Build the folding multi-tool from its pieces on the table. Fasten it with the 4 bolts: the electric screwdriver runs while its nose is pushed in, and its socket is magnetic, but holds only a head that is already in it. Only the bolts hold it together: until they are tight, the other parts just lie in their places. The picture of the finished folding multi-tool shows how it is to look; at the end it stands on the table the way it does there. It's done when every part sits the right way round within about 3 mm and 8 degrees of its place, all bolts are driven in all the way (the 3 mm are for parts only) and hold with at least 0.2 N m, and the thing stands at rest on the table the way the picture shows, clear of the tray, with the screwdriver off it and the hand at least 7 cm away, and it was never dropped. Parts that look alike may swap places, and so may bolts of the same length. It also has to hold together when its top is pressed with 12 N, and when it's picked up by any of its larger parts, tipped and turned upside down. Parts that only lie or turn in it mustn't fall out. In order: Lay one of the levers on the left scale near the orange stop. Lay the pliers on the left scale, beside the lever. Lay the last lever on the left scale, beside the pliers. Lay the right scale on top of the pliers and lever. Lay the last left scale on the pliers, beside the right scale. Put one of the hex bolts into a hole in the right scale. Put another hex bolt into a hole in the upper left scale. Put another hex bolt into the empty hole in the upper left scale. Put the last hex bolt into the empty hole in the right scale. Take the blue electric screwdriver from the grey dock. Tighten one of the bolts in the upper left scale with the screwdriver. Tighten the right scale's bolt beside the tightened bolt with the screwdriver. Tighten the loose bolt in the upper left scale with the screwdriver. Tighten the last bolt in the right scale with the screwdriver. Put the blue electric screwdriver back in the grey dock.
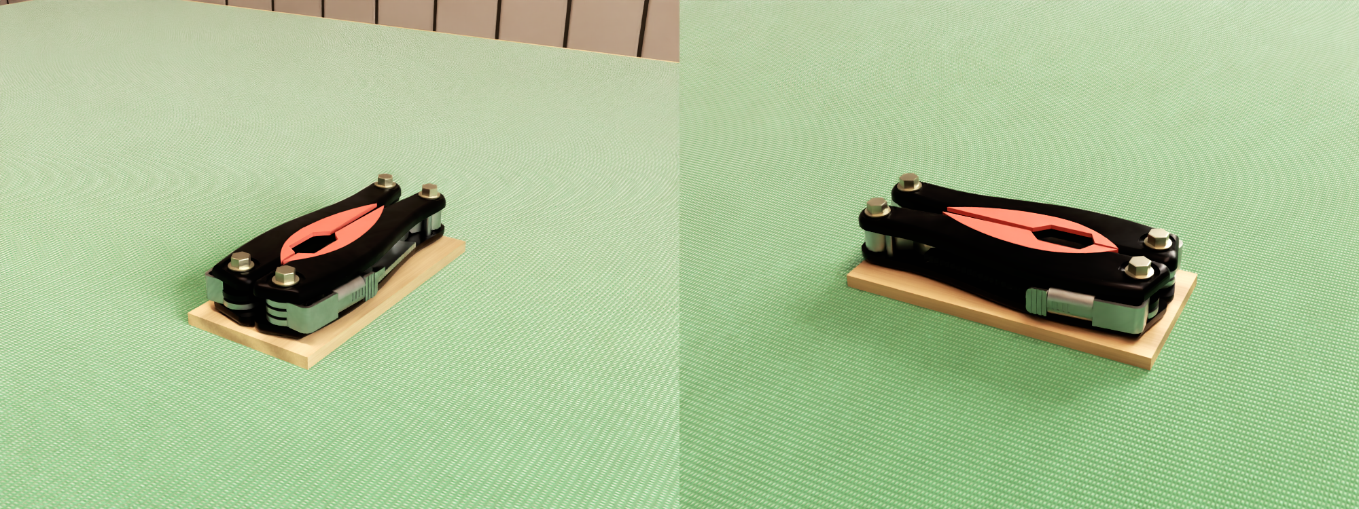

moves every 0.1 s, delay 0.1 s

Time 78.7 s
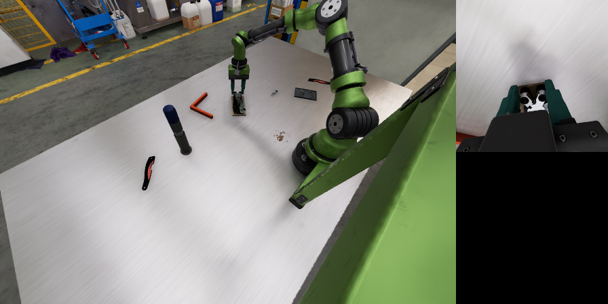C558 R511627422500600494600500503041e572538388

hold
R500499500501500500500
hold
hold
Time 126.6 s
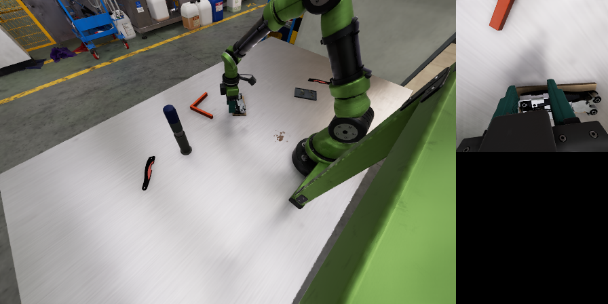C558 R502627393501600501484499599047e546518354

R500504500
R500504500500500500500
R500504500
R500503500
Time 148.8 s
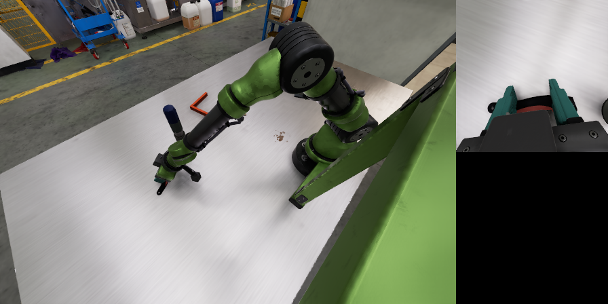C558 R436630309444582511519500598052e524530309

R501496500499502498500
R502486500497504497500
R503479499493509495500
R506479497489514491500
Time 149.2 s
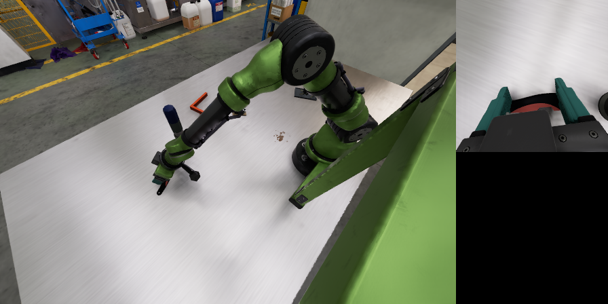C558 R437626309447584511523502597070e525528313

R509483496488518489500
R511485496488520487500
R511489496488522486500
R511492497489523486500
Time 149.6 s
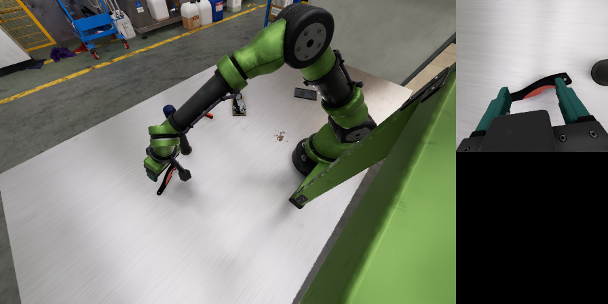C558 R441619307468594506554513583070e526527321

R511495496491523487500
R511496496492523487500
R511497497494521487500
R509497498495519488500
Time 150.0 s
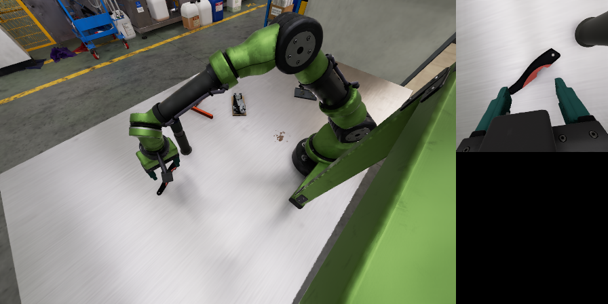C558 R446617306488599502581508558070e523530320

R507499498497516490500
R504499499498512492500
R502500499499507495500
hold
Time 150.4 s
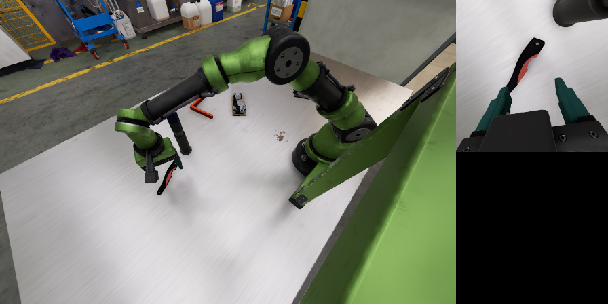C558 R448616305500600500591500542070e520534319

hold
R500500500500500500500
R500500500
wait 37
R500500501500498500500
R499500501501492500500
R499500502503485499500
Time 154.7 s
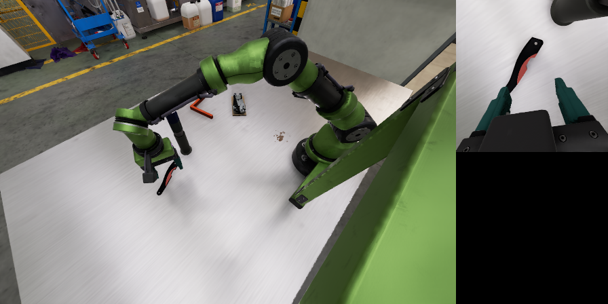C558 R448616305501600500590500544070e520534319

R499500502504478498500
R498500503504473498463
R498501503504470497500
R497501503505470496500
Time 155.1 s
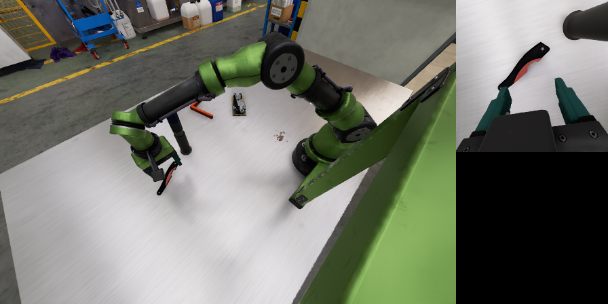C558 R448616306502600506569494572070e519536319

R497501503505470496500
R497501504504469495500
R498501504504469494500
R498501504504470494500
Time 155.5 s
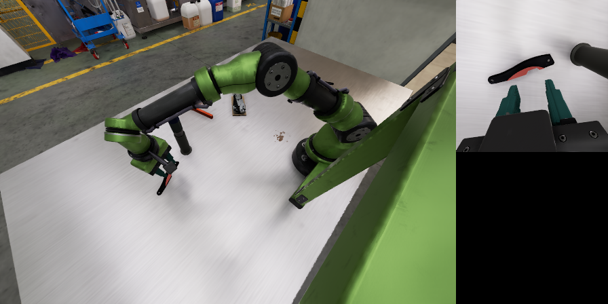C558 R446617308505599514530485594033e516540317

R497502504504470493500
R497502504504470493500
R498502504504470492500
R498502504503470491500
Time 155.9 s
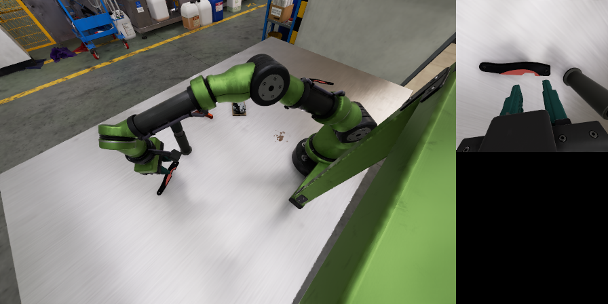C558 R445617310506597522484479597033e515544316

R497503504503470491500
R497503504503470491500
R497503504503470490500
R497504504503470489500
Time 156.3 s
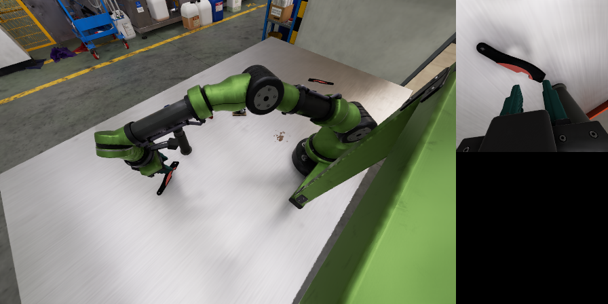C558 R444618311508595529446480582033e513547314

R498505504503471488500
R498507503503472488500
R498508503502474489500
R498508502502478490500
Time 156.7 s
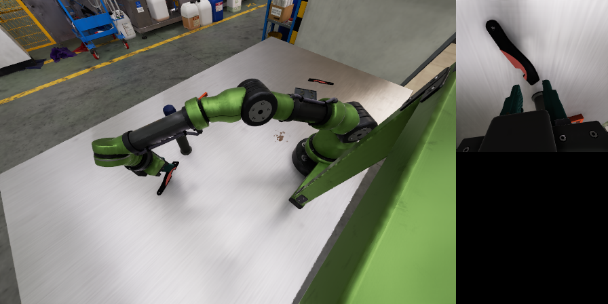C558 R443621313510592537412491546033e511554311

R499507502501483492500
R499507501501489495500
R500504501500495498500
hold
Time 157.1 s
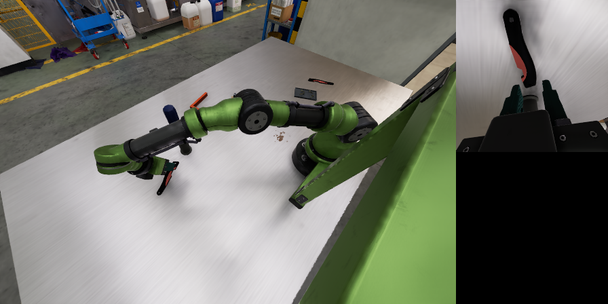C558 R442624313511590541403500525033e510557310

R500499500500500500500
hold
hold
hold
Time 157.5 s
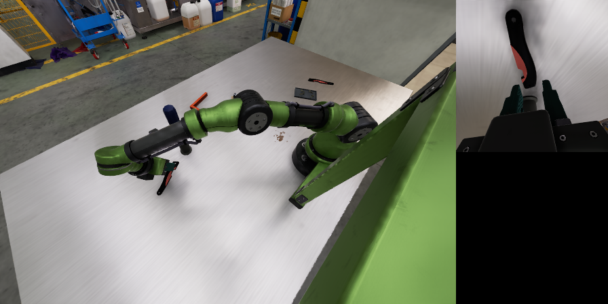C558 R442624313511591541403500525033e510557310

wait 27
R500501500
R500505500
R501508499
R501511499
R500512500
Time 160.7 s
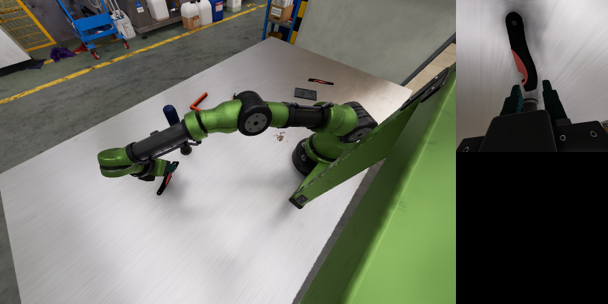C558 R443627313511591541403500525033e510558310

R500511500
R500508499
R500506499
R500504500
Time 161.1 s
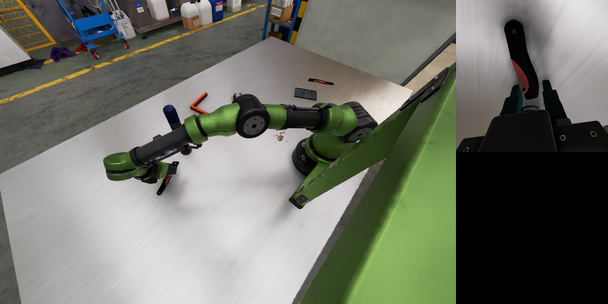C558 R443631313511591541403500525033e509560310

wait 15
R500501500500500500495
hold
hold
hold
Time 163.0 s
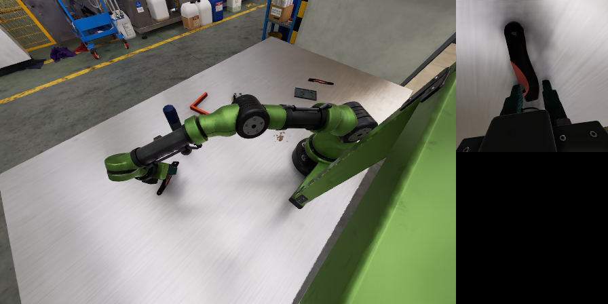C558 R443631313511591541403500525030e509560310

R500501500500500499495
hold
R500501500500500500495
hold
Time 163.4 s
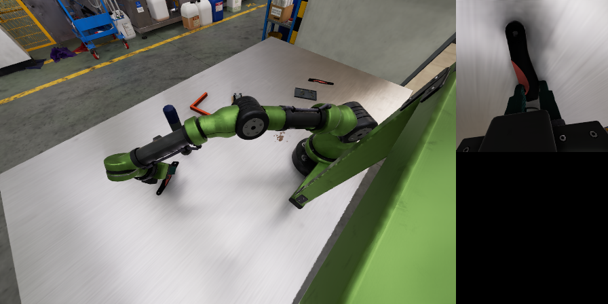C558 R443631313511590541403501525023e509560310

R501501500500500500495
hold
hold
hold
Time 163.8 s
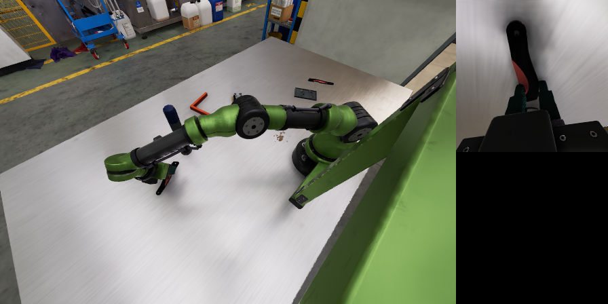C558 R443631313511591541403500525023e509560310

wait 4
R502497501499501500500
R506487503499502501500e503483509
R511477507499506503500
R523474511498512505500
R534475515496517507500
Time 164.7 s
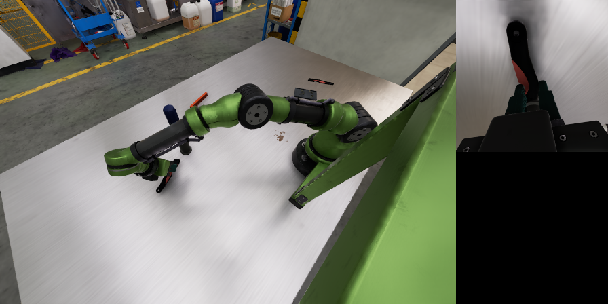C558 R446625315511591539405498531023e513547316

R540478517496519507500
R543481518496519507500
R545485519496520506500
R546487520495520506500
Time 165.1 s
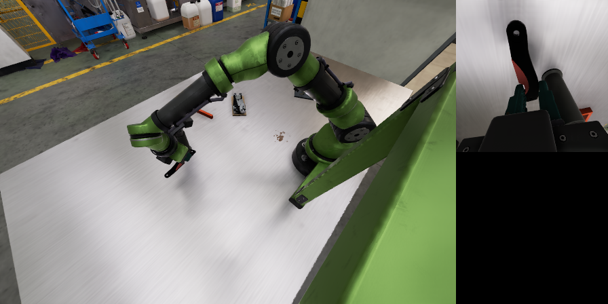C558 R464616322510595531418490556023e527525326

R546488519495520505500
R546489518496521505500
R546490518496522505500
R547492518495523505500
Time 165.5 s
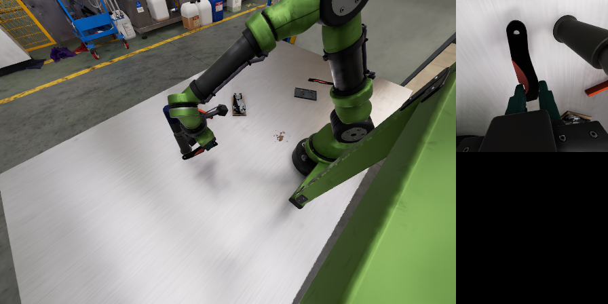C558 R484611330509597522439488579023e545512331

R547493519495524504500
R546493519494526503500
R544494518493528503500
R540495518493529503500
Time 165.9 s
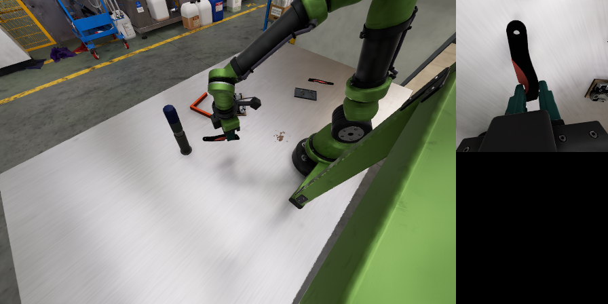C558 R504608338508599510473493596023e564504330

R535497520494530502500
R528499521493531500500
R521501523493531499500
R514502526493530499500
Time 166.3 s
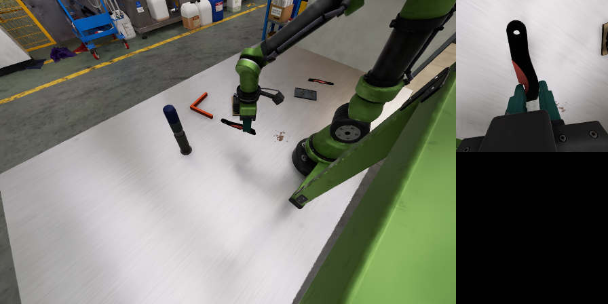C558 R518607347507600496519503598023e572502329

R507503530493530498500
R502504534493530497500
R498506538493530496500
R495508541493530495500
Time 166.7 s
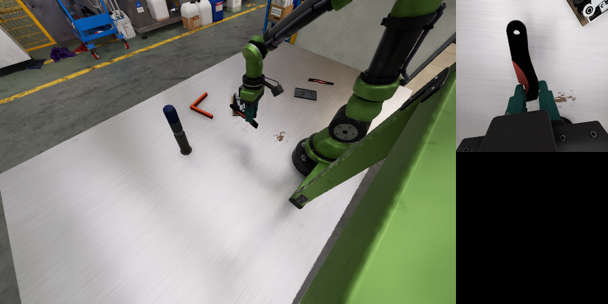C558 R521609360506598482560511579023e566504338

R493509543493529494500
R493510544493528493500
R494512546493527493500
R496515546494526493500
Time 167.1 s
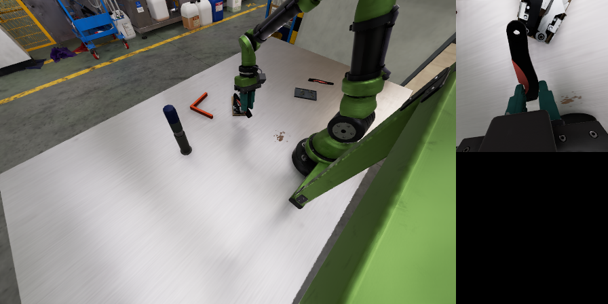C558 R518612377505595470586511550023e558510349

R497518541494524492500
R498519532495521493500
R498518520496515495500
R499514511498509496500
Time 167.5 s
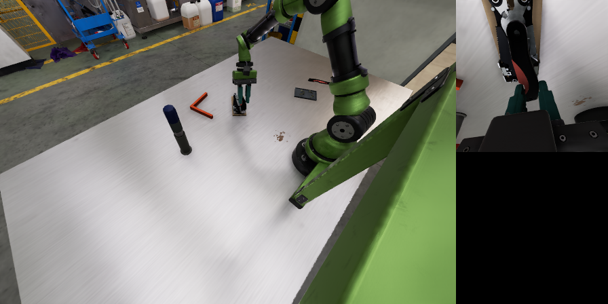C558 R517620395503591459599502512023e549524366

R499508504499504498500
hold
hold
hold
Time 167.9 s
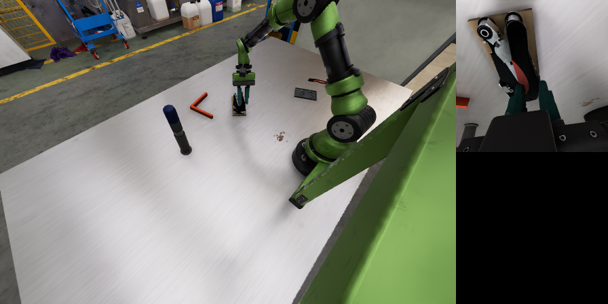C558 R517623397503590457600500507023e548526368

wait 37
R502501501500499500500
R503502501500497500500
R502503501
R501503501
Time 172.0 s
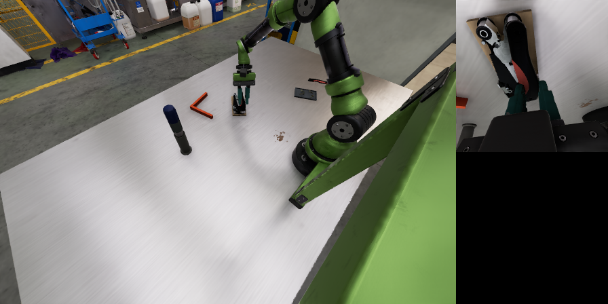C558 R517624397504590457600500509023e548526368

R500503501
R500503500
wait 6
R499503500500500502500
R498503500500500506500
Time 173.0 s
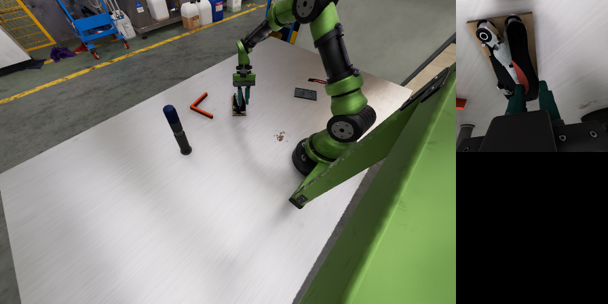C558 R517624397504590457600500509023e549526368

R498503500500500506500
R498503499
R497503499
hold
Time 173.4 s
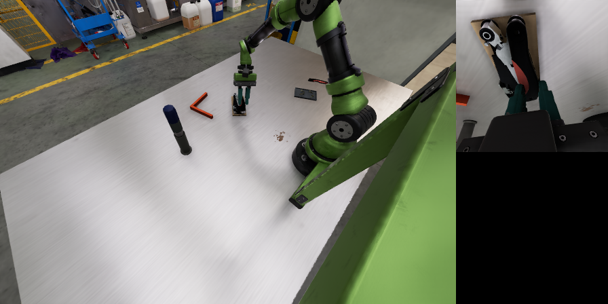C558 R517624398499590457599506509023e550525369

R498503498500500498500
R498503497501500494500
R499503497501500492500
R501502498500500493500
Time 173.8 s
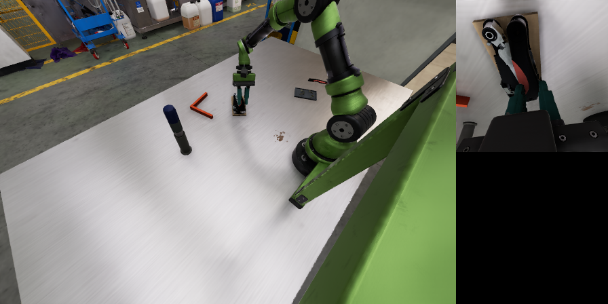C558 R516624397504591458600500509023e547527368

R502502499499500495500
R503502500
R503502501500500500500
R503501501500500502500
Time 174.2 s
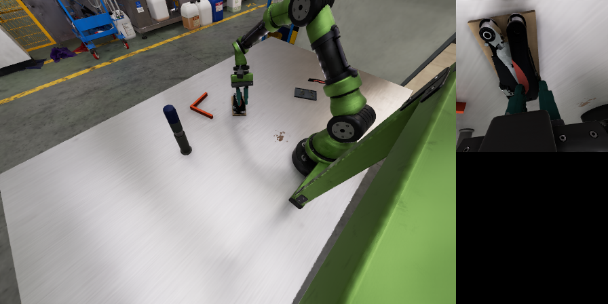C558 R516625397509590458599495510023e546527368

R502501502500500503500
R501501502500500503500
R500502501
hold
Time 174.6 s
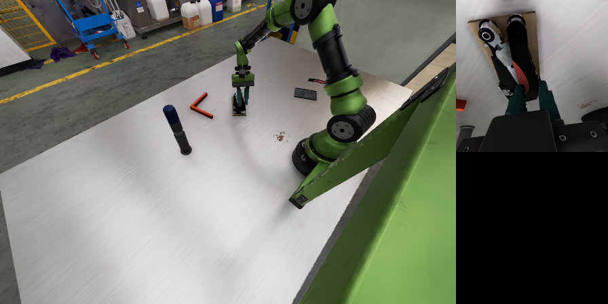C558 R517625397505590457600500510023e548527368

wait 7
R500501501
R500500501501500500514
R500500501501500500504
R500499501
R500496501
R500490500500500500495
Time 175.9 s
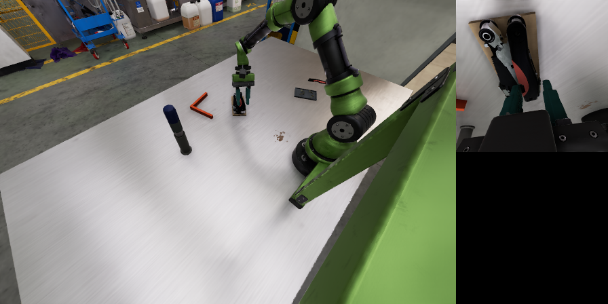C558 R517624397505591458600499510027e548526368

R500483500
R500482501
R500489501500500500497
hold
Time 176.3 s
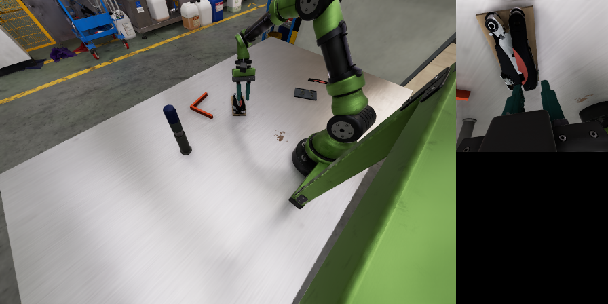C558 R517618398505591458600499510029e549524366

hold
hold
hold
hold
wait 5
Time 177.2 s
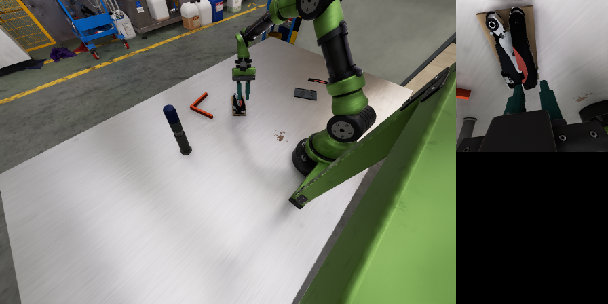C558 R517618398505591458600499510026e549524366

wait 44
R504496502501503500507
R510490505502507499500
R519486511504512498500
R529487517506517497500
R537489521506521497500
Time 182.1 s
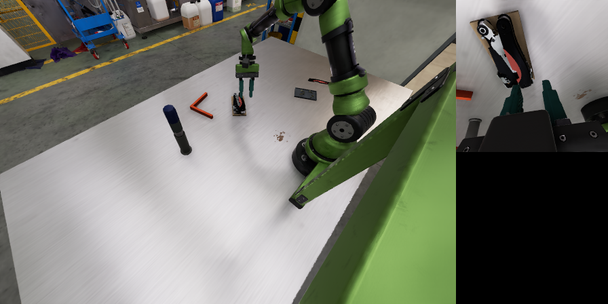C558 R522614401501592462600497496033e554519364

R541492523506522497500
R542494524505521497500
R543495524505521498500
R543496524505521499500
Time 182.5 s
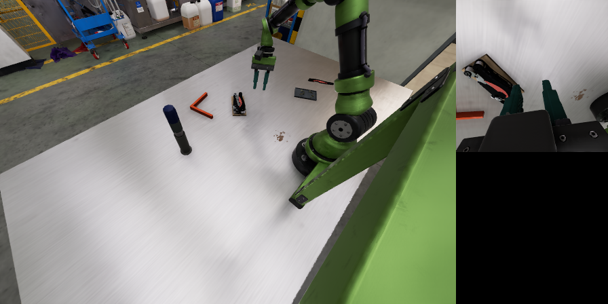C558 R540611411494595470593495465033e561516363

R543498524504520499500
R543498525504520499500
R543498524503520500500
R542499524503520501500
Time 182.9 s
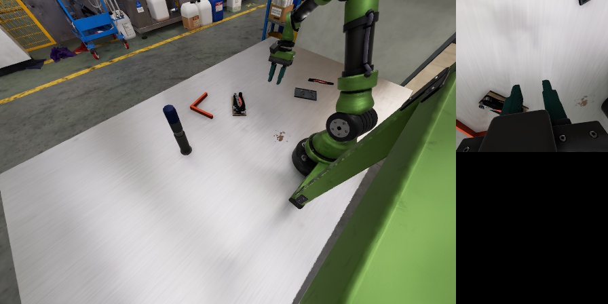C558 R559609421487597479578497438033e567516366

R541500525503520501500
R542500525503520501500
R544501524502520501500
R544502523502521502500
